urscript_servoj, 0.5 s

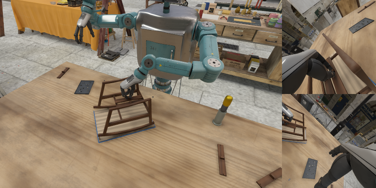R joints 16 79 39 133 87 -100 36, 381 -388 315, 0 0 -100, 100 0 0, 96, tips 15 -12 123, 21 106 124, 4 106 125. L joints 87 22 -81 99 57 -64 35, 538 -14 126, 0 0 -100, -73 68 0, 0, tips 15 -38 125, 16 -56 125, 6 -45 66. Torso joints 231. Base. Camera 1070 326 678, -68 -34 -65, -45 89 1
servoj([0.2707, 1.3726, 0.6750, 2.3168, 1.5114, -1.7530, 0.6231]) # right
rq_move(0) # right
set_thumb([0.015, -0.012, 0.123]) # right
set_index([0.021, 0.106, 0.124]) # right
set_middle([0.004, 0.106, 0.125]) # right
servoj([1.5110, 0.3900, -1.4057, 1.7214, 0.9931, -1.1225, 0.6145]) # left
rq_move(255) # left
set_thumb([0.015, -0.038, 0.125]) # left
set_index([0.016, -0.056, 0.125]) # left
set_middle([0.006, -0.045, 0.066]) # left
set_torso([0.231])
set_base([0.000, 0.000, 0.0000])

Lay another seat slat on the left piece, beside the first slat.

servoj([1.5011, 0.3986, -1.4091, 1.7336, 0.9814, -1.1187, 0.6204]) # left
set_thumb([0.015, -0.043, 0.123]) # left
set_index([0.017, -0.051, 0.124]) # left
